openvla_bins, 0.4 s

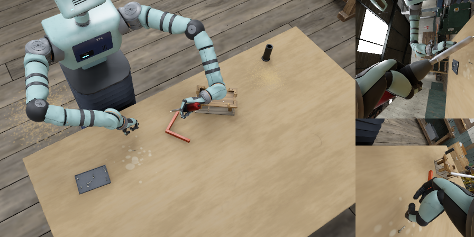R -221 66 1625, 1 68 73, 73 -50 46, 5, tips 15 27 90, 15 53 91, 5 36 62. L 23 -9 1516, -43 90 4, 80 36 48, 0, tips 12 -34 102, 17 -39 103, 5 -35 101. Base. Camera 1492, 0 -52 -86

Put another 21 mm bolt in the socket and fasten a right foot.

125 133 127 128 129 128 16 128 128 128 128 128 128 128 128 128 153 74 120 90 172 128 0 128 128 128 128 128 128 128 128 128 128 128 128
